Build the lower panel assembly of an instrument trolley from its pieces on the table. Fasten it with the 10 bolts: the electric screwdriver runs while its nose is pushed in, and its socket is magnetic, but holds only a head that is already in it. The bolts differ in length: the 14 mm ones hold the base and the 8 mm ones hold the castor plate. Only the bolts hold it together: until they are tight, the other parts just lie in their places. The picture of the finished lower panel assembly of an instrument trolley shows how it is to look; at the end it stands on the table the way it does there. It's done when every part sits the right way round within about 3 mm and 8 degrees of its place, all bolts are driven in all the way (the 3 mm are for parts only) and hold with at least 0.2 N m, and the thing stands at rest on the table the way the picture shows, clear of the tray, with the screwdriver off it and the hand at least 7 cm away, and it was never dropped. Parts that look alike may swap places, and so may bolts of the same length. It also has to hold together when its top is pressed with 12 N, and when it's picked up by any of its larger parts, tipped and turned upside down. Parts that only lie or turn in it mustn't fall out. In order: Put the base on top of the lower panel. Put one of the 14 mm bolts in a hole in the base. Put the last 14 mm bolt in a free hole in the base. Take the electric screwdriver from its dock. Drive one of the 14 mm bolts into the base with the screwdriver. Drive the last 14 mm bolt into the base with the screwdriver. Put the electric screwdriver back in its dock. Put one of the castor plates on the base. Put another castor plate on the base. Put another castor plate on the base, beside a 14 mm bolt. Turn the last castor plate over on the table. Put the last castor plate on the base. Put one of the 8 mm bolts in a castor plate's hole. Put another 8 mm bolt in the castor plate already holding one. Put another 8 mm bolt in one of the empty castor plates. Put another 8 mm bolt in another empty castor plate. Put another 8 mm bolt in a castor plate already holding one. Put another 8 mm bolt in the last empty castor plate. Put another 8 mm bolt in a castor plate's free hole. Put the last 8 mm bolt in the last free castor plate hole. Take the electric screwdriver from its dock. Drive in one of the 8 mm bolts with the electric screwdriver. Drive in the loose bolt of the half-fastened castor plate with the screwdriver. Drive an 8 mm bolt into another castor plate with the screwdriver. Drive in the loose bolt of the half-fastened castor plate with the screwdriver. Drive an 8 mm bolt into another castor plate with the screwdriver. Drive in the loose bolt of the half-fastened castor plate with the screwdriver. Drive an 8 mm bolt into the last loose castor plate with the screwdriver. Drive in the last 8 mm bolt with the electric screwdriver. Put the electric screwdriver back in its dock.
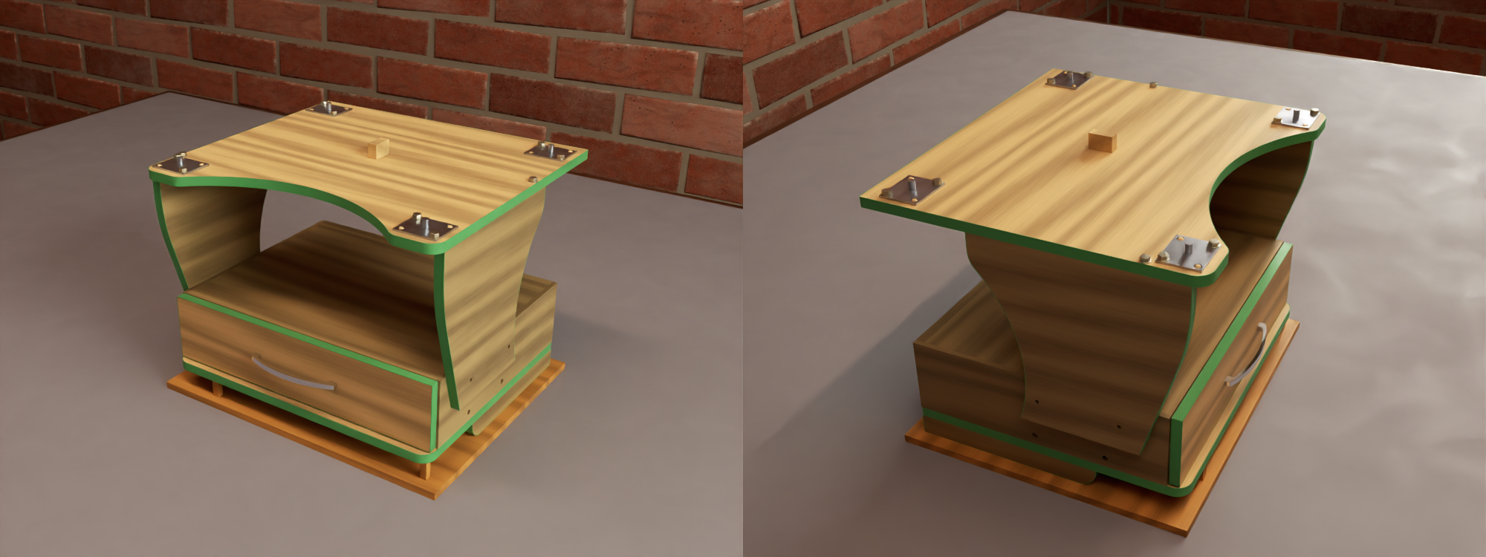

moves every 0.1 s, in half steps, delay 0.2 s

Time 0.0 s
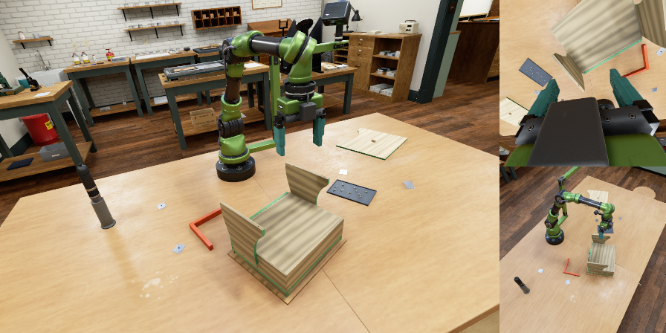C530 R526575400500600500406500465094e490522469

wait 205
R500500500500498500500
R500500497499494498500
R498502494496486498460
R496502491493476497460
R496504488492464496460
R496506484491456494500
R494506482490450493460
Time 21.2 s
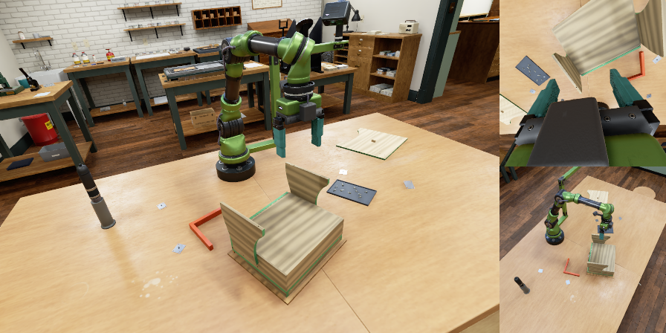C530 R526576399502600497412501452091e488522470

R494506482490448490464
R494508482489448488500
R494506482491448487500
R494506485493446487500
R495506486495446489500
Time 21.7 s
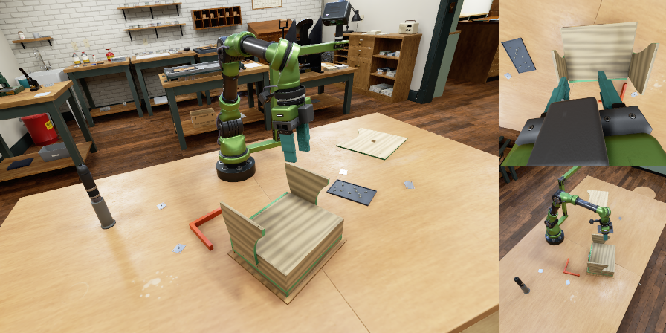C530 R524578394514599491444501417040e484521470

R497506485495448486500
R497504485497448485500
R495504486498448487500
R495504486498446487500
R493504487500446486500
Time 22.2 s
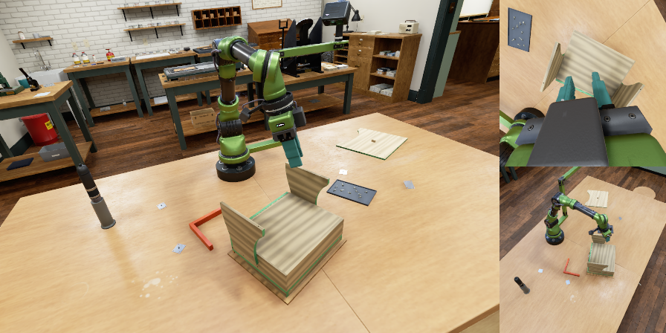C530 R523579390529596498490501400034e481523464

R493504490502448486500
R492506489505448487500
R492508489505446487500
R491508491506448488500
R493506493505456489500
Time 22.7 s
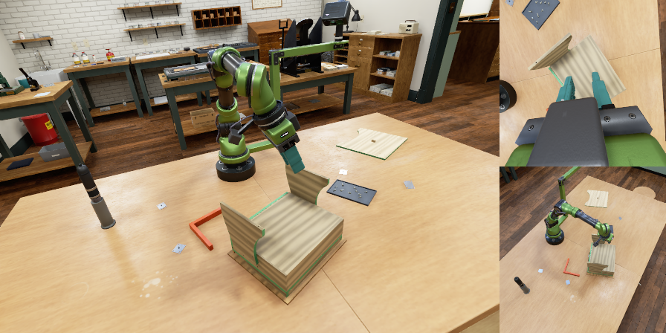C530 R521580386538591517539501408034e478531450

R494504492506464491500
R497502495504474495500
R500502497502484496500
hold
R499500498
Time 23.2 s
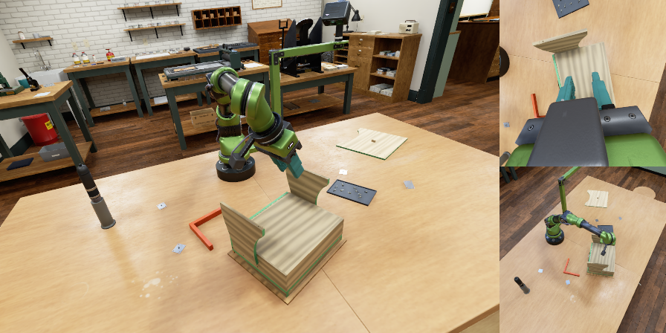C530 R520581385537587534568500426034e479541440

hold
hold
hold
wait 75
R505502506
R510504515
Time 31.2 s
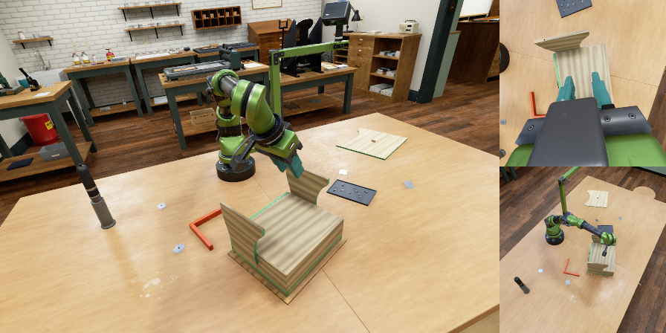C530 R519581384537586535569500427034e479541439

R522508531
R534512547
R547516562
R560518573
R563520581
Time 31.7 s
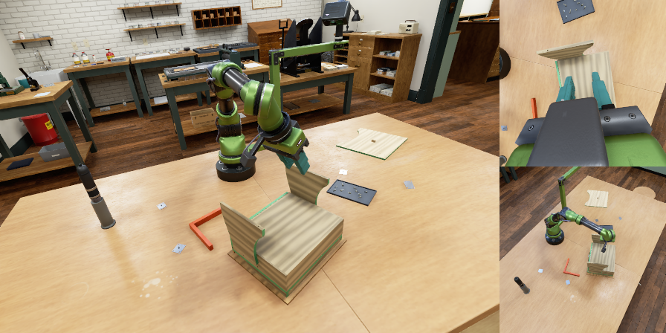C530 R527584395537586535569500427034e479533448

R560522580
R558524581
R562524583
R562522583
R561522582
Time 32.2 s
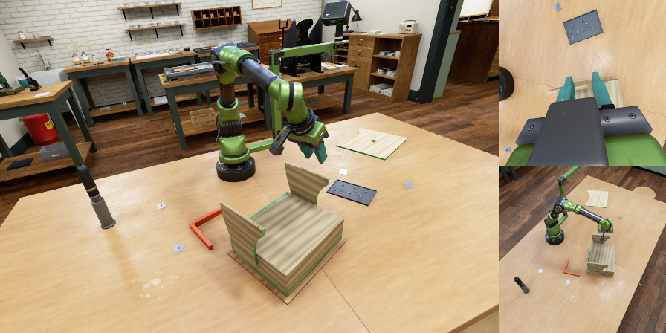C530 R544590417537586535569500427034e482524461

R561522582
R564522582
R562522579500498500500
R560524577
R560524577
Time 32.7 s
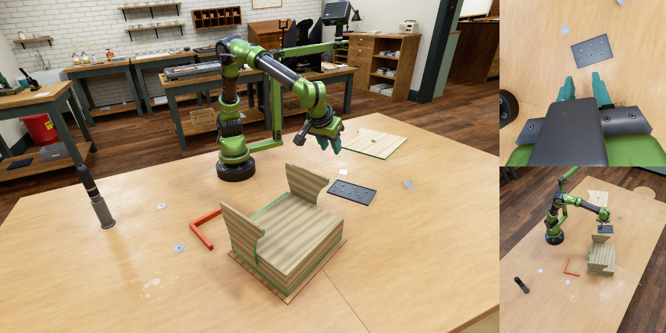C530 R561597439536586535569500428034e486521469

R562522579
R562522579
R563522581
R563522581
R563522581
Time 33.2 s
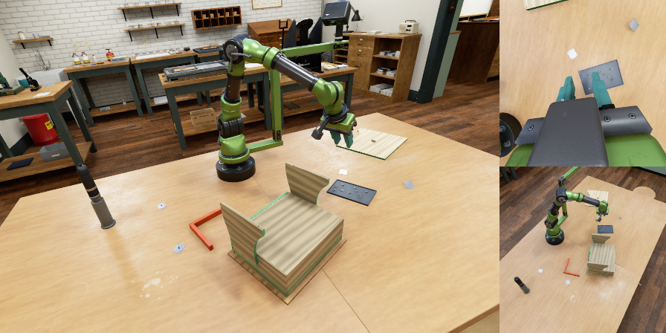C530 R578603461536586535569500428034e493522472

R563520581500500500500
R563522581
R562522583
R562522583
R563522581
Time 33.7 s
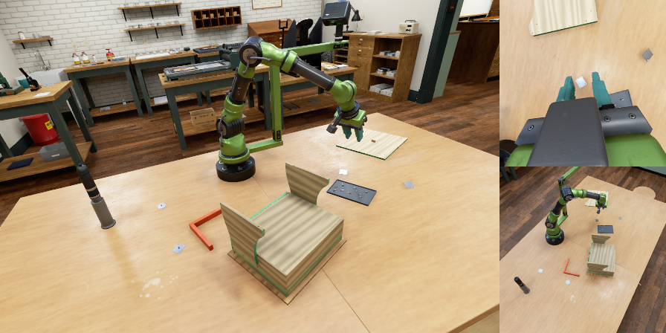C530 R595609483535587535569501428034e505526473

R564520575
R564520575e558528530
R563522578
R563522581
R560522580
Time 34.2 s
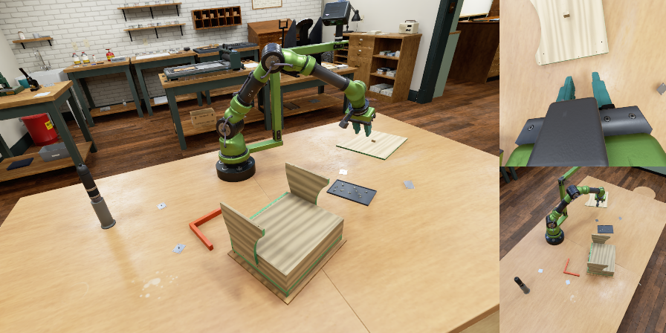C530 R612615505535587535569501428034e521533480

R560524580
R560528580e557556528
R562526579e558568520
R562522576e557574525
R556520568e549574531
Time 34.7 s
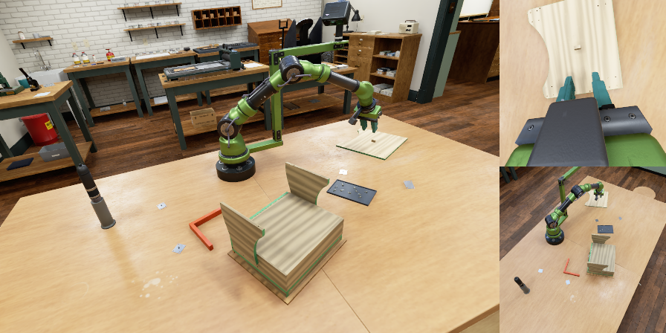C530 R628622527535587535570501428034e537547489

R548522557e543574526
R534520537e531562512
R520518520
R510514507e510524497
R504510502
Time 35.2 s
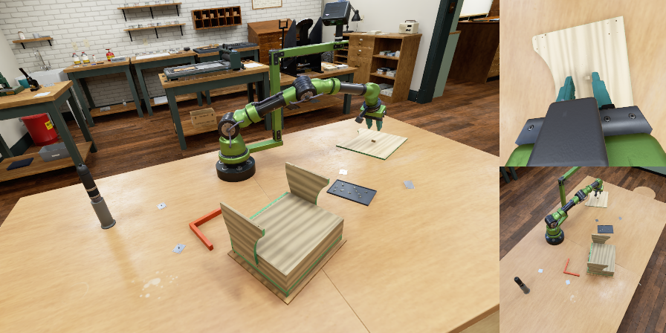C530 R639628540535587535569501428034e546564495

R502504496
hold
hold
R500500500
hold
hold
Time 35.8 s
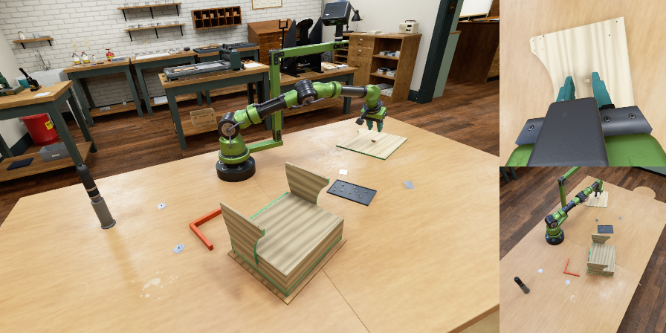C530 R639629540536587535569500428034e547566494

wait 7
R500502500
R501506502
R501512502e504514495
R503520500
R503528500e509526491
R502536503
R503538500e507530490
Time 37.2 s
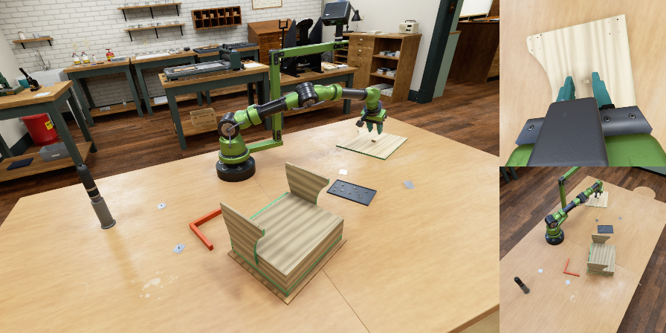C530 R640633541535587535569500428034e548570493

R502534499
R502526499
R501518502
R501512502
R500508500
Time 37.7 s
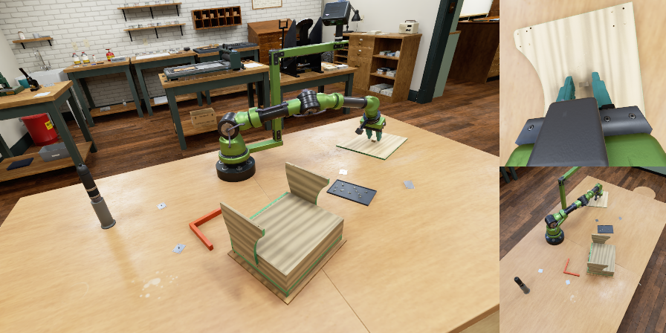C530 R640641541536587535569501428034e550576492

hold
R499504498
R500502500500500500466
hold
hold
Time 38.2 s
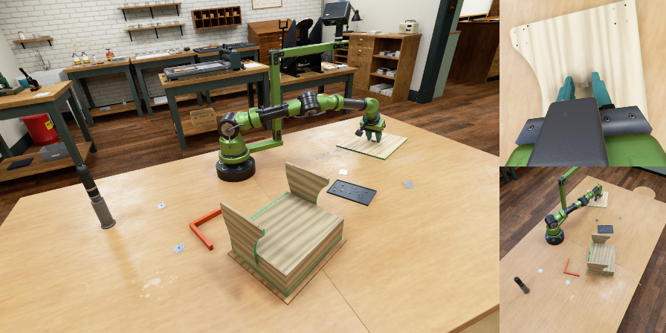C530 R640643541536587535569500428034e550576491

hold
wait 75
R500496500
R500492500
R500482500
R497472500
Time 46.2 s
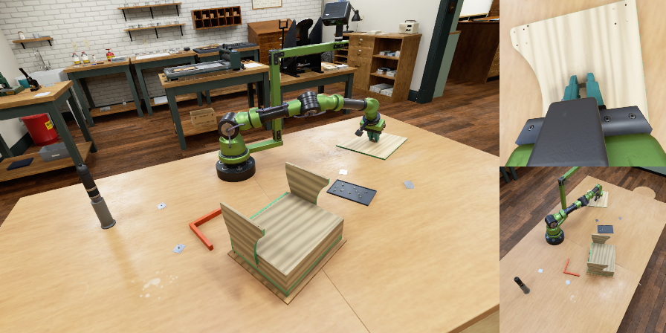C530 R640642541536587535569500428017e550576492

R490466490
R483466476498500501500
R471468459498500504500e483462456
R457472447496500505500
R449474433495500506500
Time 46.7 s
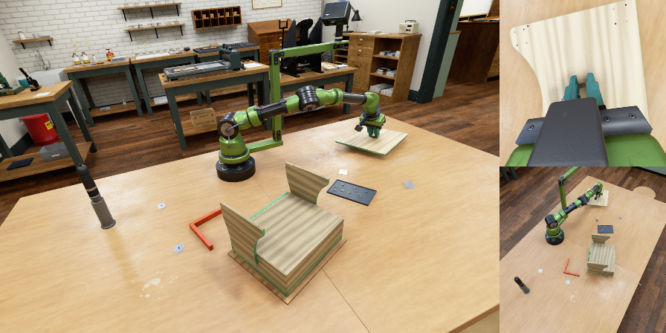C530 R636634536535587534569501428017e547568486

R444474425495500506500
R441472424495500506500
R441472429495500506500
R441472429495500506500
R442474426495500506500
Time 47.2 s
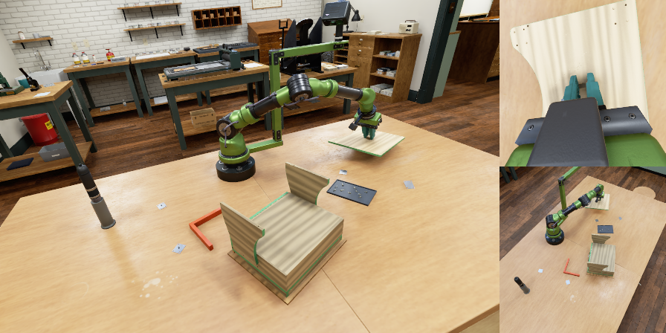C530 R621627517531591529569500428017e535554470

R444472425495500506500
R445470426495498506500e448468461
R446470428495500506500
R445470431496500505500
R447468432
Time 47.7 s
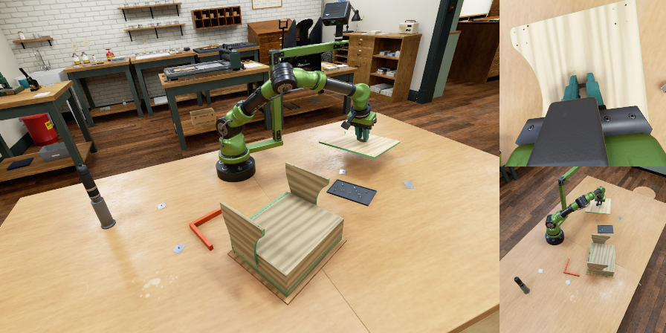C530 R606620497526593525569500428017e521543460

R445466431
R444466429498500501500
R443466428
R443466428
R444468429e436486482
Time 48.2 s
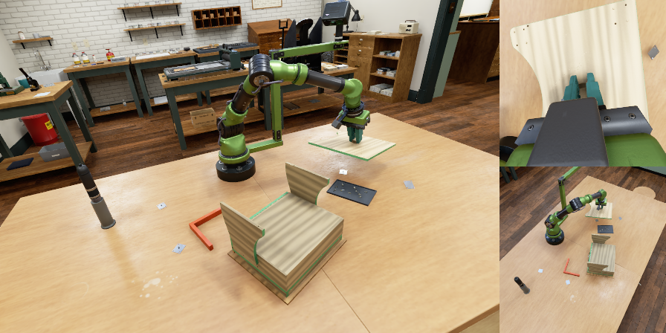C530 R591611478525594524569500428017e503535454

R445470431
R444470429
R444470429
R444470429
R444472425
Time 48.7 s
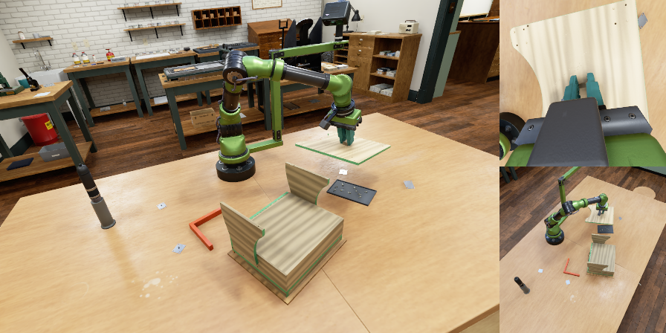C530 R576603459525594524570500428017e486532451

R444472422
R445474424
R446474425
R446478425502500499500
R445480426503502498500e465512486
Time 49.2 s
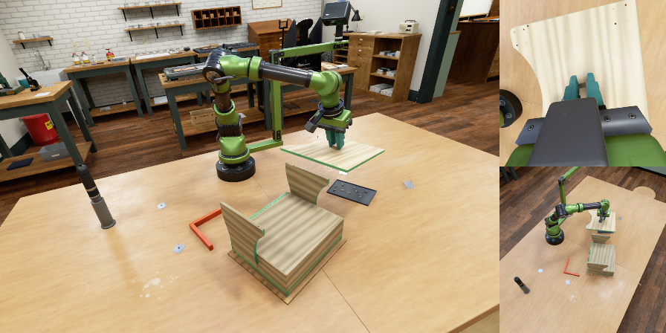C530 R561596439525594524570500428017e474531451

R444482425503502498500
R444482425505500497500
R444484425504500495500
R444486425504500495500
R443490428504500495500
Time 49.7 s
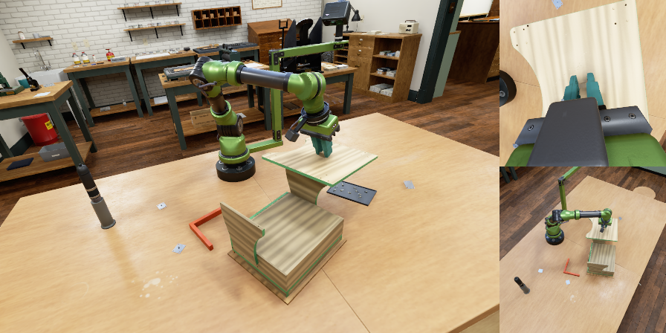C530 R545591419528592528569500428017e465535447

R445492431505500494500
R446492428505502494500
R446492428506502495500
R444496429505500497500
R448498434504500495500
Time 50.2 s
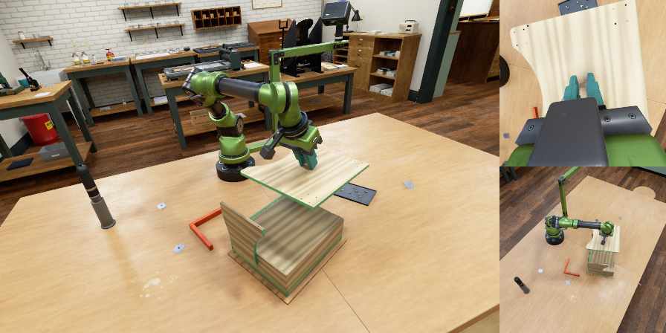C530 R530589399533589532569501428017e462541440

R458504444504500495500
R467510457
R479512474502500499500
R491510487
R497508495
